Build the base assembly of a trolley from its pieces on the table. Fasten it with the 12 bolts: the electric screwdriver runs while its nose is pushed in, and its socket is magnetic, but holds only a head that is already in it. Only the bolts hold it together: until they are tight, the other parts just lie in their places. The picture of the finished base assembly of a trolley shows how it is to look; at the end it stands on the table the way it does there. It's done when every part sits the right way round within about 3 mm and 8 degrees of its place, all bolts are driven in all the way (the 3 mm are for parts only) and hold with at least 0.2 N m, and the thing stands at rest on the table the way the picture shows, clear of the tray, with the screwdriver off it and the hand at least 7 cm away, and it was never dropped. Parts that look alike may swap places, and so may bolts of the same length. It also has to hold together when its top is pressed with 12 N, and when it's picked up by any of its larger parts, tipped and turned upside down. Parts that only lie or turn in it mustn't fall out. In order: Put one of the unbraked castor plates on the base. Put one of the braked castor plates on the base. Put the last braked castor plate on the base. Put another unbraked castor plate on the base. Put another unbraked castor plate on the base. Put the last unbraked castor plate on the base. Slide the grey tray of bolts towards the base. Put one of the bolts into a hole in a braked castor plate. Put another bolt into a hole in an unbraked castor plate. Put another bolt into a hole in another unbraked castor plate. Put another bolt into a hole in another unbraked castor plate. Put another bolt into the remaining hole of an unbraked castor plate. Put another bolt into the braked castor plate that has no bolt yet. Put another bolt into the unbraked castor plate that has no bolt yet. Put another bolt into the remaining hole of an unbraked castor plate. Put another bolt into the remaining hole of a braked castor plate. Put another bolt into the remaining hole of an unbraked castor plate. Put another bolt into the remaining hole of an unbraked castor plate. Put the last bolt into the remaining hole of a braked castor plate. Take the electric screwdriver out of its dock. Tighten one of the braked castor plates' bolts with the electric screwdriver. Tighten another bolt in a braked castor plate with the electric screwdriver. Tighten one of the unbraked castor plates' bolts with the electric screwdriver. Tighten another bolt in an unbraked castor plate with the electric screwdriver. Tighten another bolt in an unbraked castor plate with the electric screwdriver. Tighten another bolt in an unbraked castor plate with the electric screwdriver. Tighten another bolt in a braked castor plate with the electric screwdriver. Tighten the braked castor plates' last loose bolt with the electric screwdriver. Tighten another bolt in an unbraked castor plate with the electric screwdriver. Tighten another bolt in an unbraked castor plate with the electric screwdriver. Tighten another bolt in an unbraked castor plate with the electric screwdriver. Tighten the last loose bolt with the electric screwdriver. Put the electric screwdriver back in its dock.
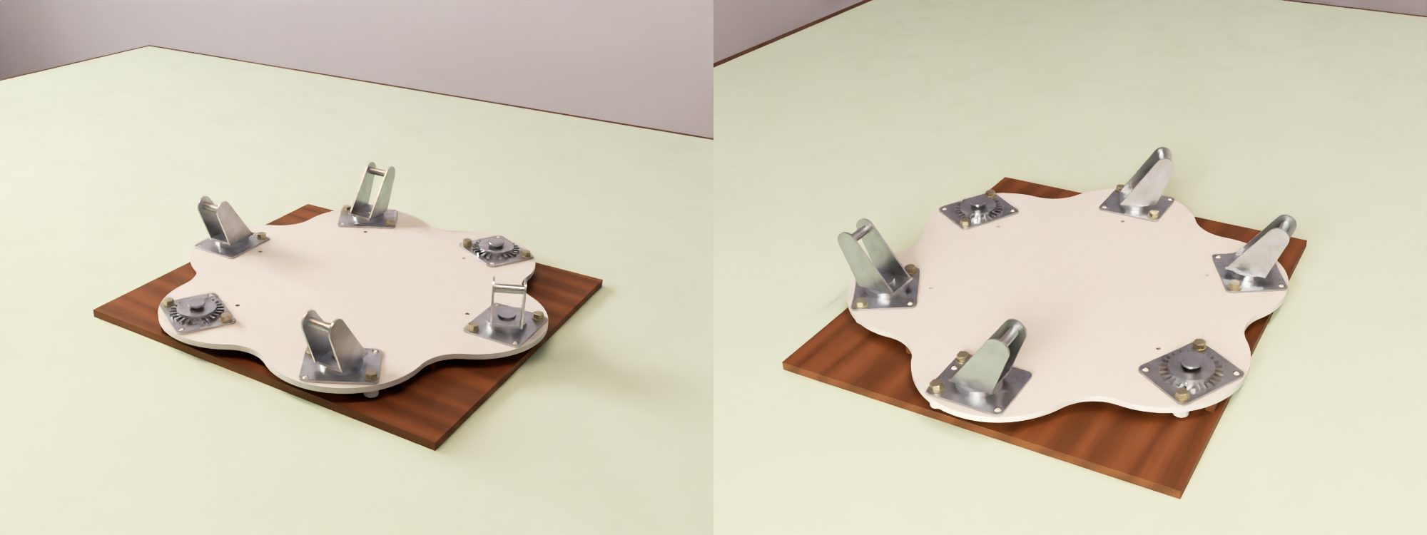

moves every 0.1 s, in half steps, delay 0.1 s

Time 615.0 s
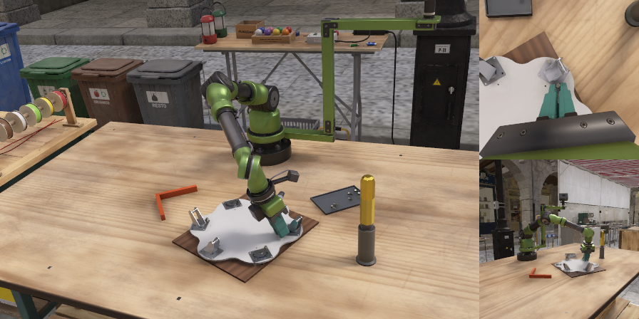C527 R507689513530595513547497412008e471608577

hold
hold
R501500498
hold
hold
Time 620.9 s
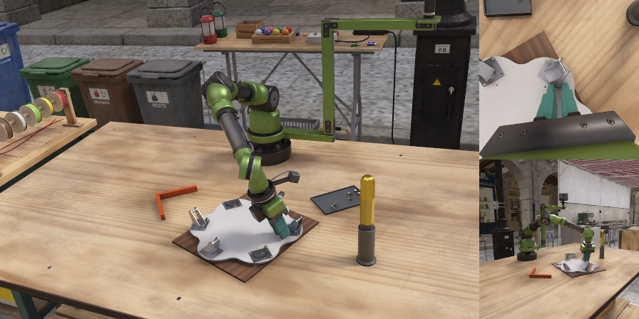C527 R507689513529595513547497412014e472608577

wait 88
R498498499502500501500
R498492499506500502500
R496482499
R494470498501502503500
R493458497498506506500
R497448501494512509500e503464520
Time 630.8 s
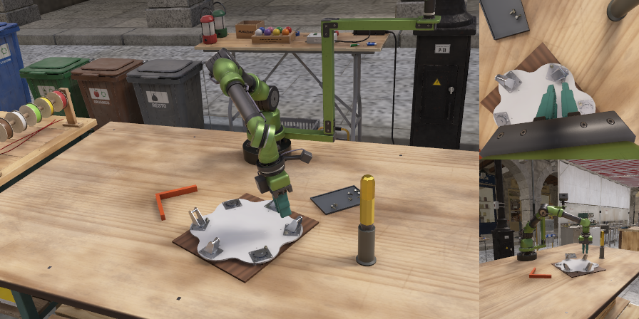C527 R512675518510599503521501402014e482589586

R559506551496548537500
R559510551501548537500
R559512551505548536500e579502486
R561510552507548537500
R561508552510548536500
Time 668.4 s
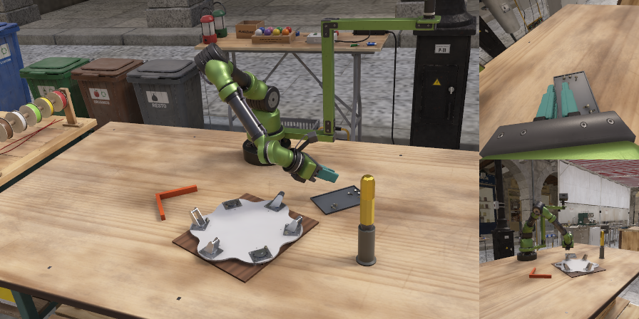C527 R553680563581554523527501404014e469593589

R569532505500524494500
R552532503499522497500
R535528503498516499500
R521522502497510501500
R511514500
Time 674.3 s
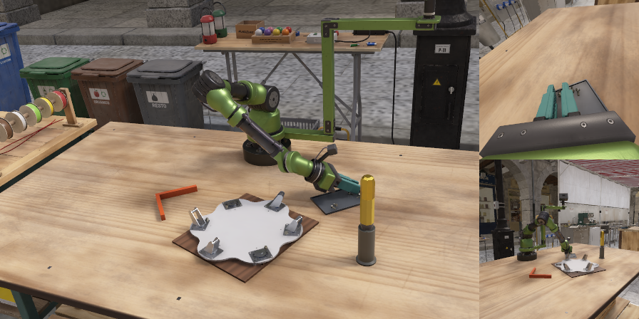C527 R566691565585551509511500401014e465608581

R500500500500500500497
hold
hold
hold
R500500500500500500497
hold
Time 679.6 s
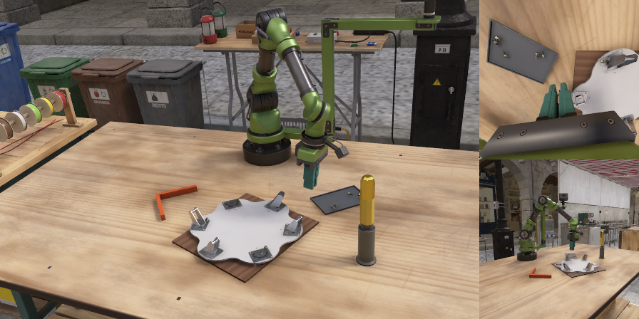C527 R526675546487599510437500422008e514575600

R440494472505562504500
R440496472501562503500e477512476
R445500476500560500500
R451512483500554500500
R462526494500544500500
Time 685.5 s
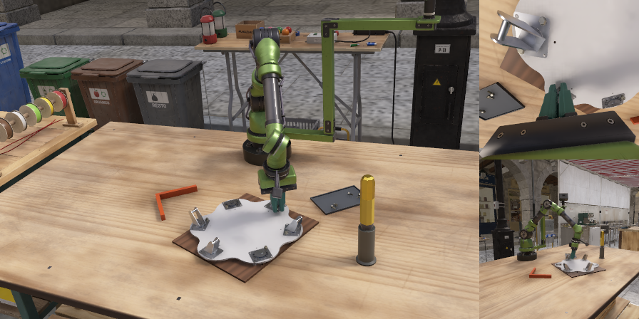C527 R506688541498598522401500488008e508583589

R498504499
R498504499
hold
R500502500
R502502501
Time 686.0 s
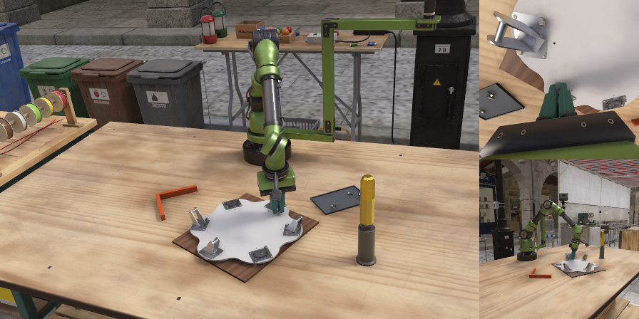C527 R506688540499597522401502488008e507583588

hold
R499500502
R497500501
hold
R501500498
R502502501
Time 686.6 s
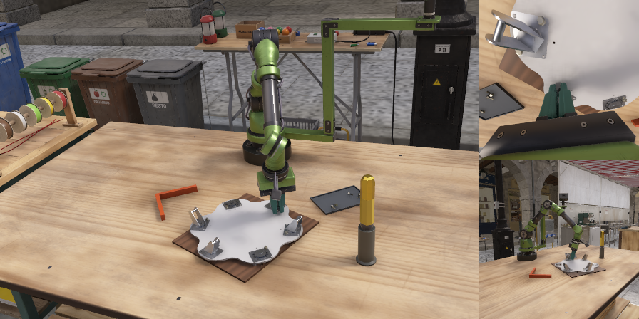C527 R505688541499597522401502488008e507583588

hold
hold
R500502500
hold
hold
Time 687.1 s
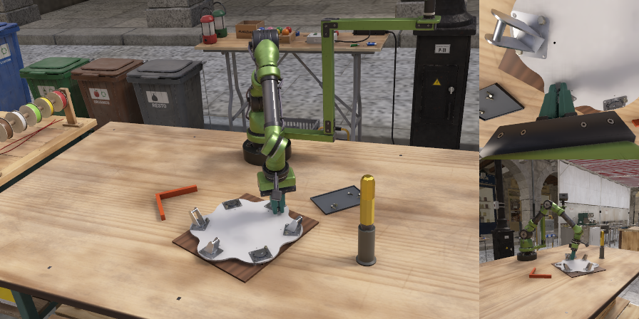C527 R506689541499597522401502488008e507583588

hold
hold
hold
hold
hold
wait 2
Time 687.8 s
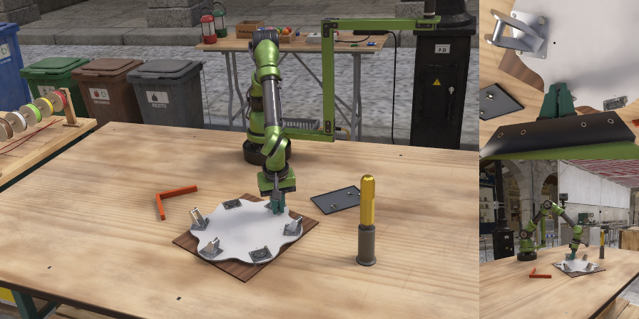C527 R506689541499597522401502488008e507583588

hold
hold
hold
hold
hold
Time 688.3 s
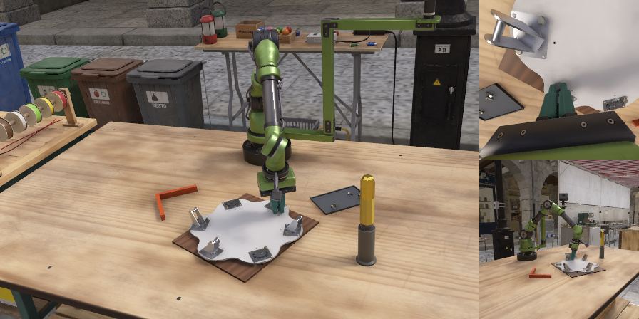C527 R506689541499597522401502488008e507583588

hold
hold
hold
hold
hold
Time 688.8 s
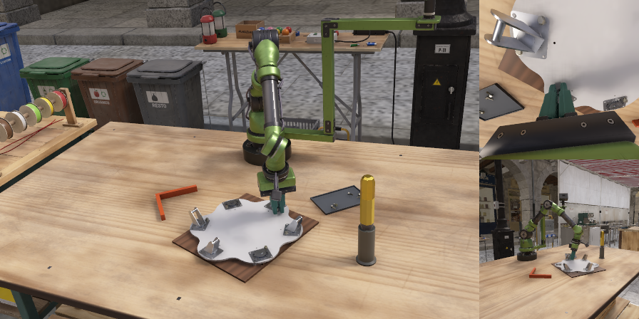C527 R506689541499597522401502488008e507583588

hold
hold
hold
hold
hold
hold
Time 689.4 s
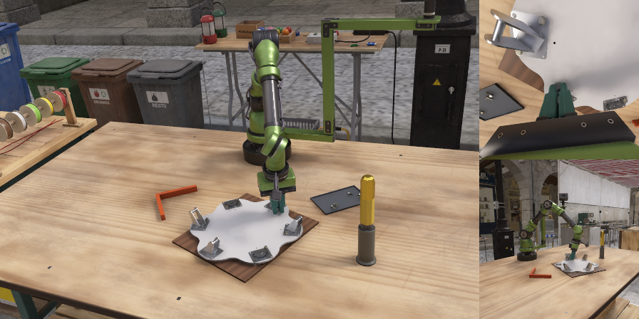C527 R506689541499597522401502488008e507583588

hold
hold
hold
hold
hold
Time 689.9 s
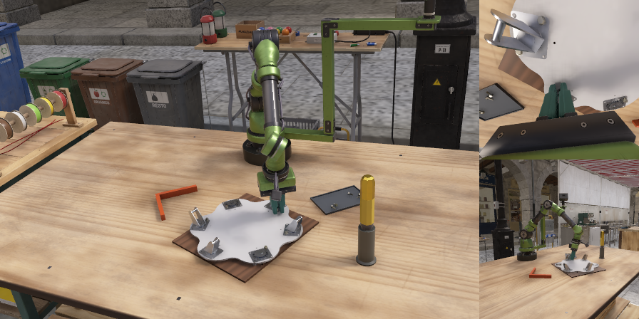C527 R506689541499597522401502488008e507583588

hold
hold
hold
hold
hold
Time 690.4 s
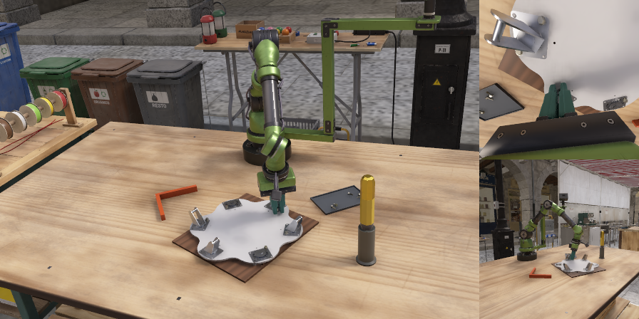C527 R506689541499597522401502488008e507583588

hold
hold
hold
hold
hold
hold
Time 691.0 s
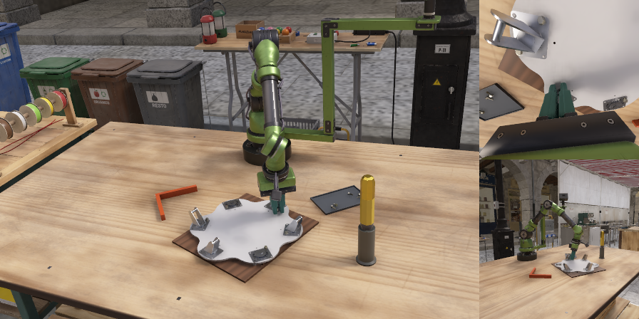C527 R506689541499597522401502488008e507583588

hold
hold
R500502500
hold
R500504500
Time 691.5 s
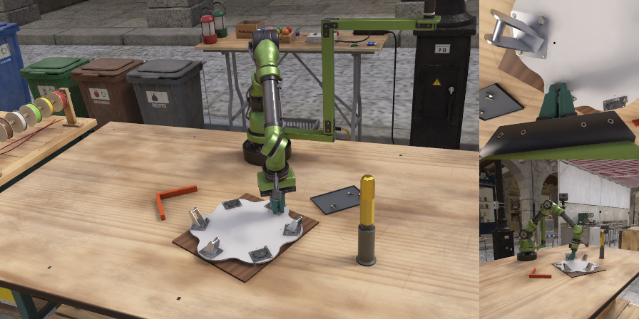C527 R506689541499597522401502488008e507583588

hold
R501502498
R501502498
R500502500
hold
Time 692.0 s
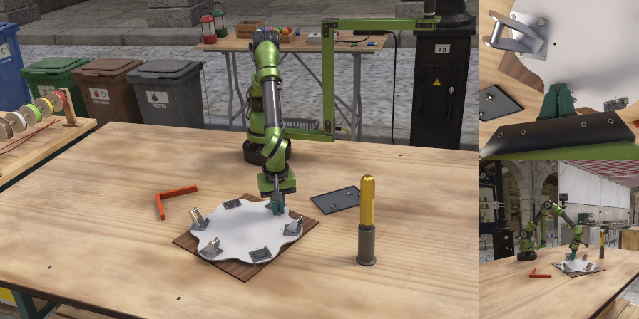C527 R506690540499597522401502488008e507584587

hold
hold
R500502500
R500502500501500498506
hold
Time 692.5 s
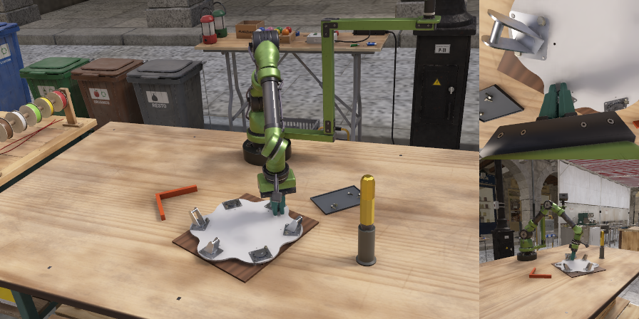C527 R506690541499597522401502488008e507584587

R500502500500500500500
hold
hold
hold
hold
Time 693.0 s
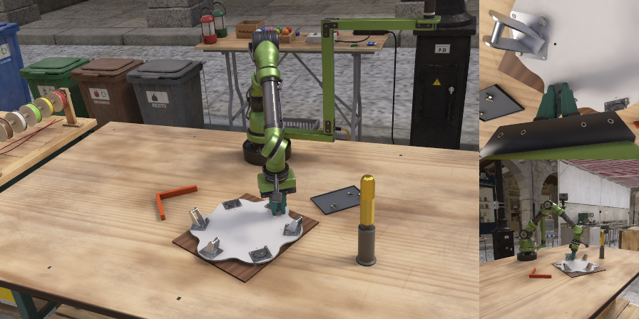C527 R506690541500597522401502488014e507584587

hold
hold
hold
hold
hold
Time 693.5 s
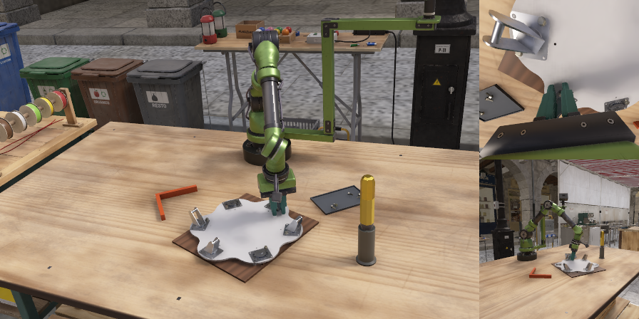C527 R506690541500597522401502488014e507584587

hold
hold
hold
hold
hold
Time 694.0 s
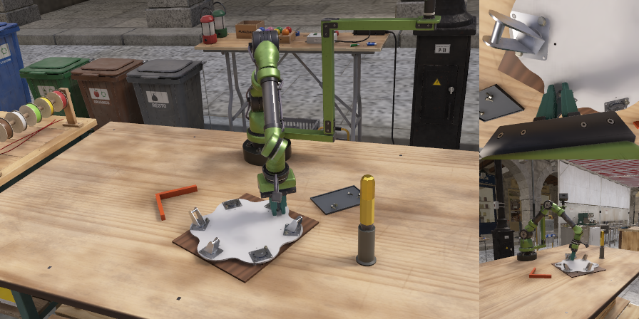C527 R506690541500597522401502488014e507584587

hold
hold
hold
hold
hold
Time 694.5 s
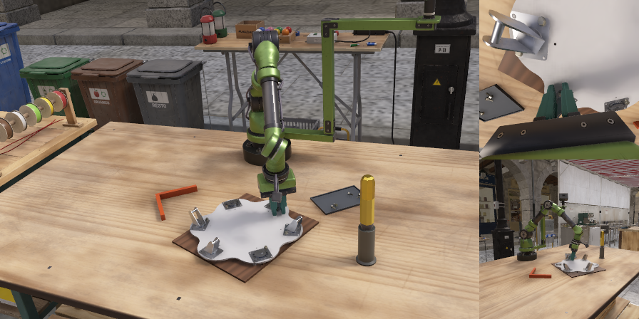C527 R506690541500597522401502488014e507584587

hold
hold
hold
hold
hold
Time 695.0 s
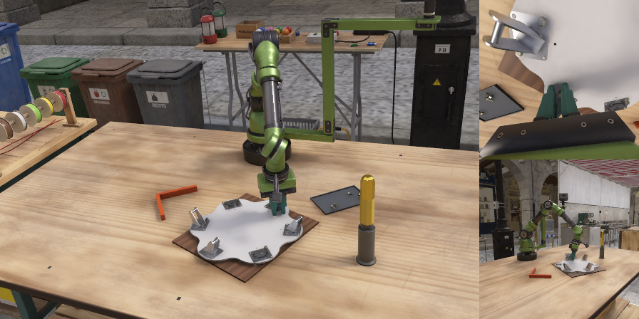C527 R506690541500597522401502488014e507584587

hold
hold
hold
hold
hold
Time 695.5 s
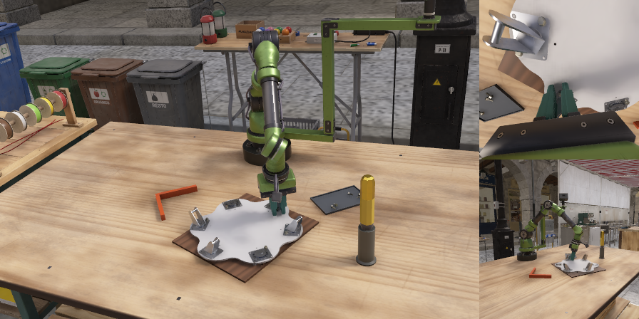C527 R506690541500597522401502488014e507584587

hold
hold
hold
hold
hold
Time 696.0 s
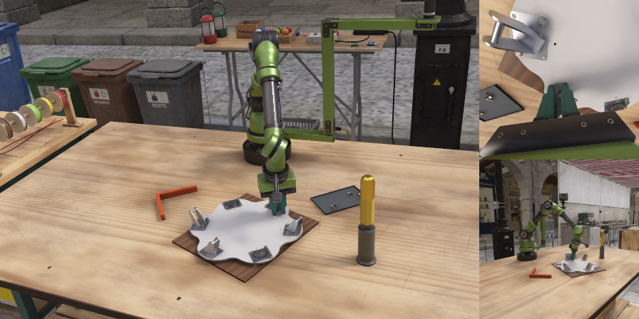C527 R506690541500597522401502488014e507584587

hold
hold
hold
hold
hold
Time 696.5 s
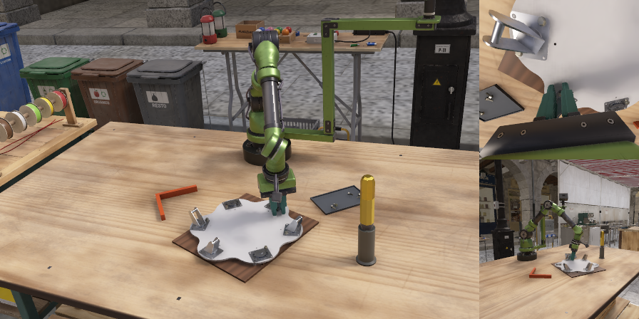C527 R506690541500597522401502488014e507584587

hold
hold
hold
hold
hold
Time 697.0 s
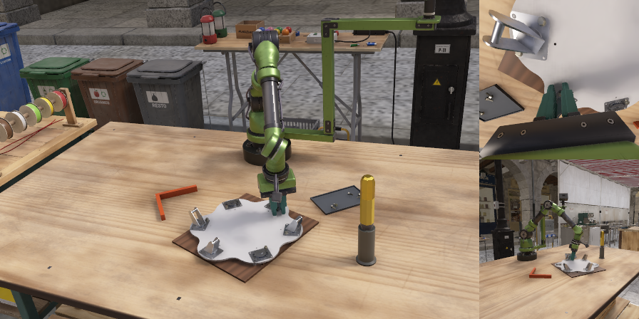C527 R506690541500597522401502488014e507584587

hold
hold
hold
hold
hold
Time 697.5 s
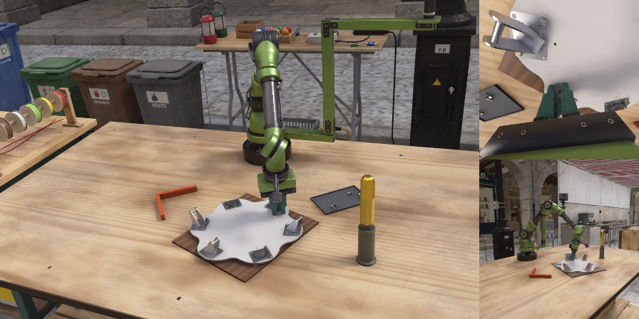C527 R506690541500597522401502488014e507584587

hold
hold
hold
hold
hold
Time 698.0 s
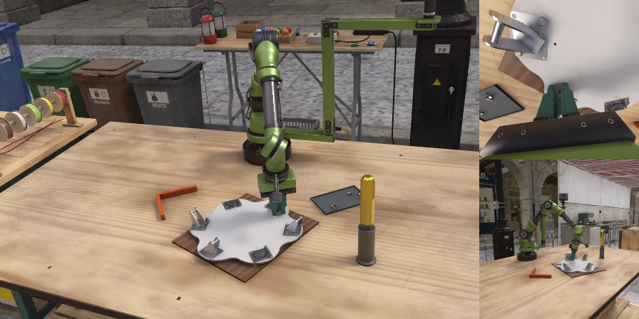C527 R506690541500597522401502488014e507584587

hold
hold
hold
hold
hold
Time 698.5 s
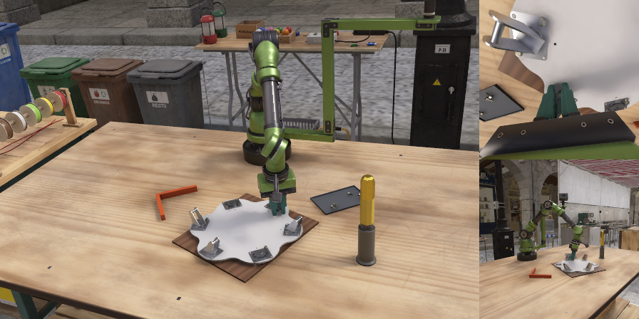C527 R506690541500597522401502488014e507584587

hold
hold
hold
hold
hold
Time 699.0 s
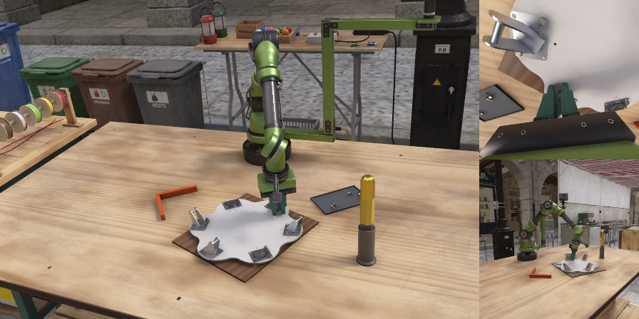C527 R506690541500597522401502488014e507584587

hold
hold
hold
hold
hold
hold
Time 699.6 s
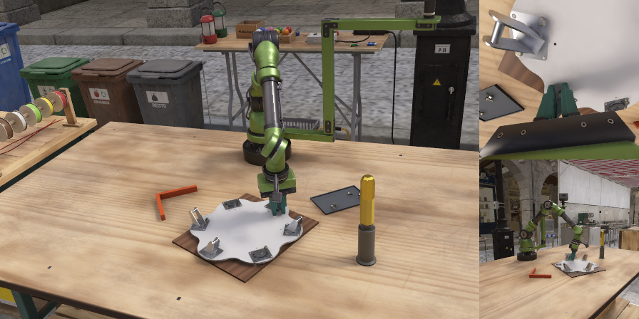C527 R506690541500597522401502488014e507584587

hold
hold
hold
hold
hold
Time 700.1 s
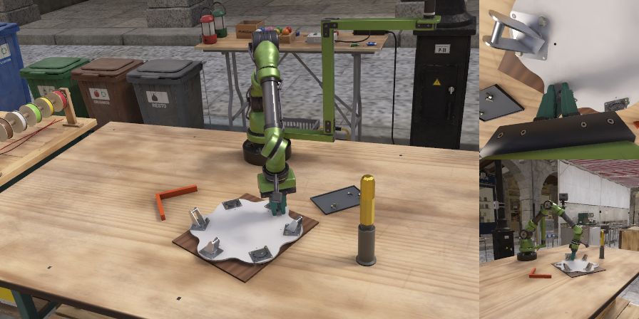C527 R506690541500597522401502488014e507584587

hold
hold
hold
hold
hold
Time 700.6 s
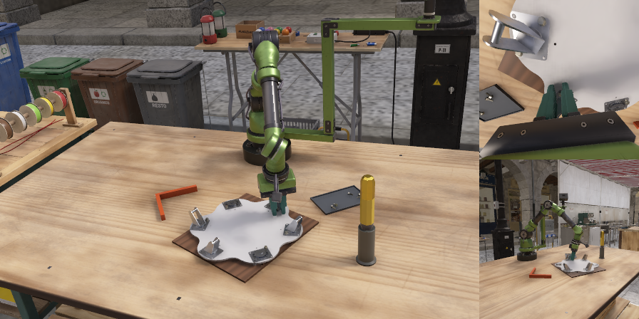C527 R506690541500597522401502488014e507584587

hold
hold
hold
hold
hold
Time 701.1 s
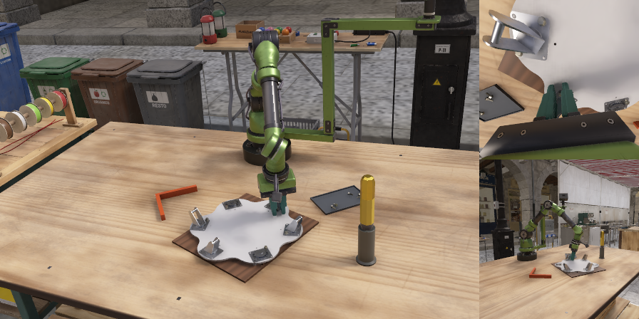C527 R506690541500597522401502488014e507584587

hold
hold
hold
hold
hold
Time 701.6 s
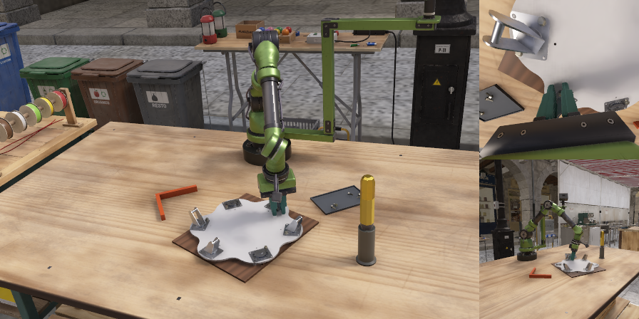C527 R506690541500597522401502488014e507584587

hold
hold
hold
hold
hold
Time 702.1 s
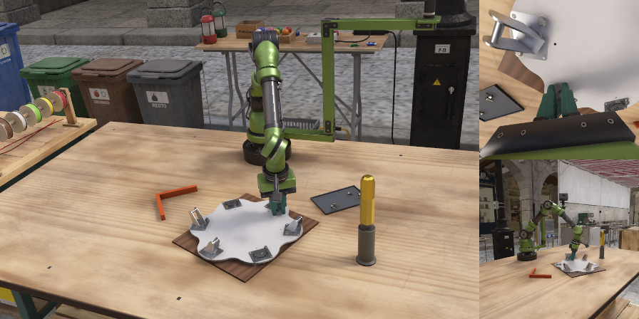C527 R506690541500597522401502488014e507584587

R500500500499500502500
R498494499500500504500
R499482497500500504500
R501470492499500502500
R508456490497494501500
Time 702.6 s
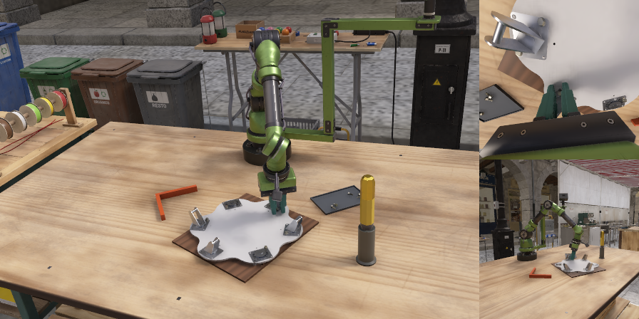C527 R506687540497597522401500488014e508583589

R518446492496488500500
R534448500493480497500
R551460513489470496500
R572480526487460495500
R586498533485456494500
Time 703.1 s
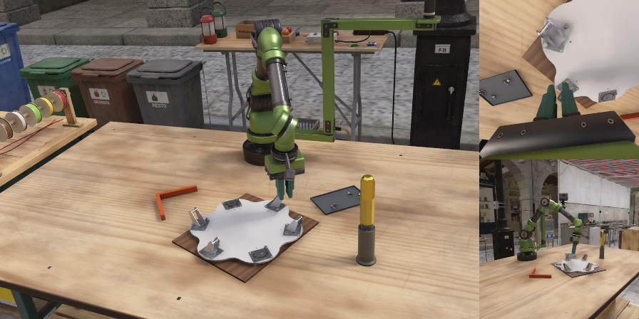C527 R514675541496599514405500470014e511575599

R594512541484454492500
R595518543485452490500
R595522542485452490500
R594524539487454489500
R591526538488452487500
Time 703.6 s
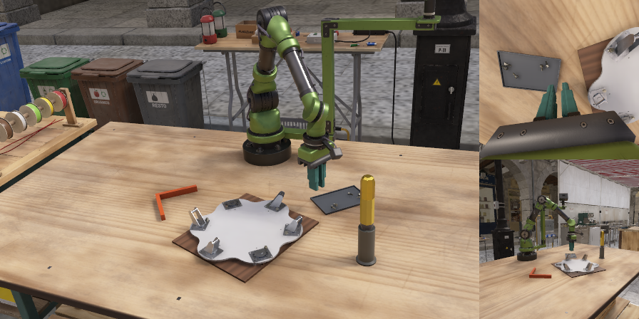C527 R539680551501600499426500432014e515572607

R582530536489454485500
R572532530492458486500
R559532525494464489500
R543528517495476490500e502512477
R528522511498484493500
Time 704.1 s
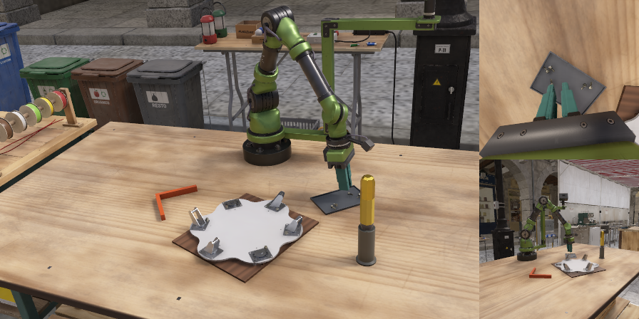C527 R559688559513599493457500410014e518574604

R513516505
R504510501
hold
hold
hold
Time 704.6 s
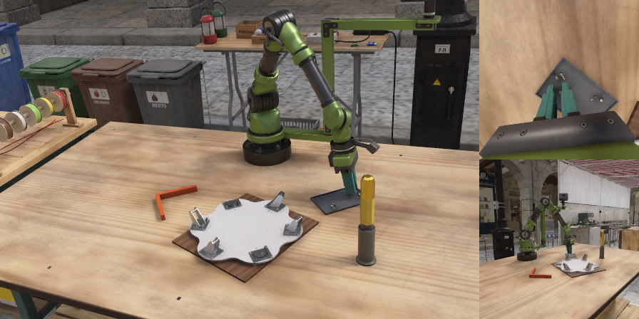C527 R561691560516599494461500408014e519575602

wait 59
R501502498498498499500
R503506499
R502510501500498500500
R502512501
R500510500500498500500
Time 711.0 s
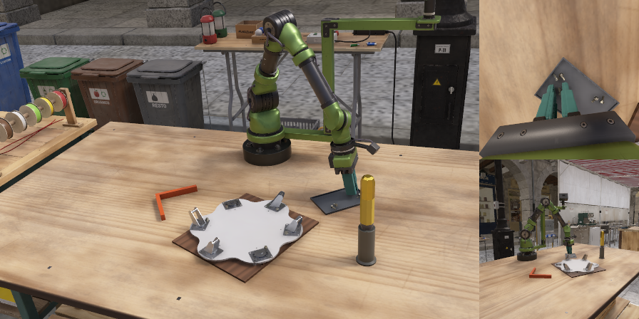C527 R561692560516598493462500407014e519576601

R500506500
R500504500
hold
hold
R500500500500500500497
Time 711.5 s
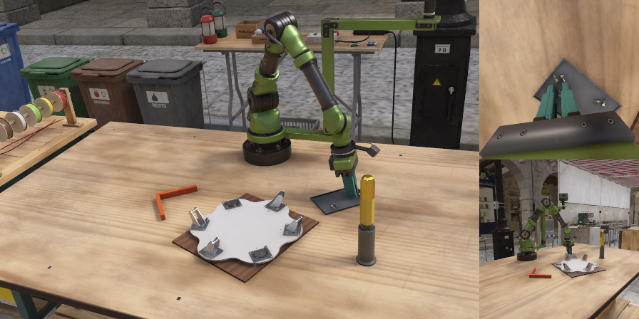C527 R562694560516598493463500407014e519576600

hold
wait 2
R500498500500500500497
hold
R500500500500500500497
hold
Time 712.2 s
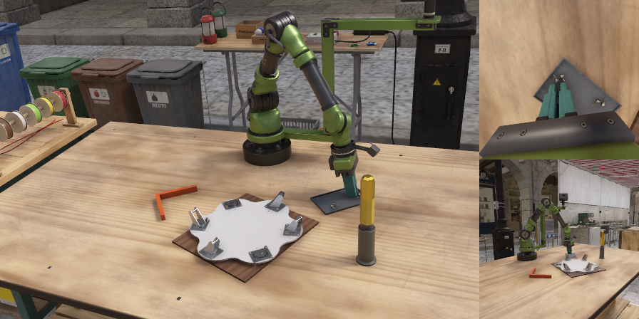C527 R562693560516598493463500407009e519576600

hold
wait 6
R500496500
R500492500500498500500
R500490500500490500500
R500488500500480500500
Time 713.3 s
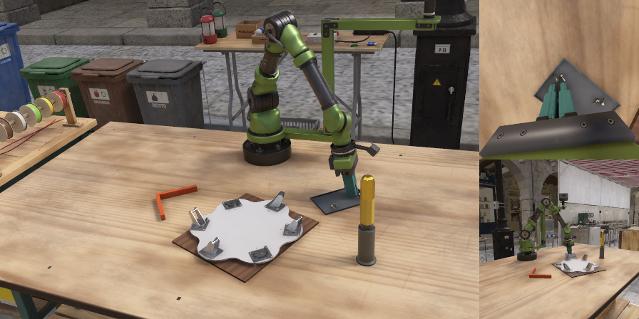C527 R561692560516598494464500407008e519576600

R499488502500464500500
R500490504500448500500
R500494504500440500500
R499496504500436500500
R497498503500434500500
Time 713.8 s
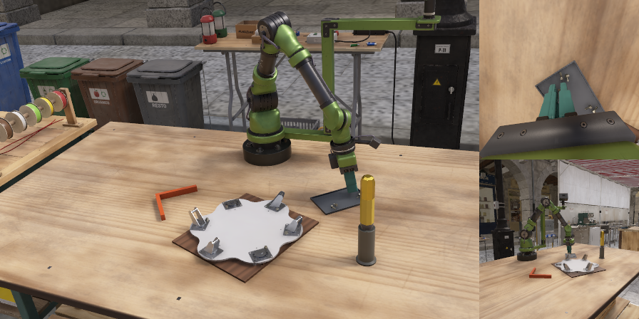C527 R562690561518598501506500400008e513576597

R495498502501434498500e473514475
R495500502501436498500
R495502502500436500500
R497502503500434500500
R495504502502436501500
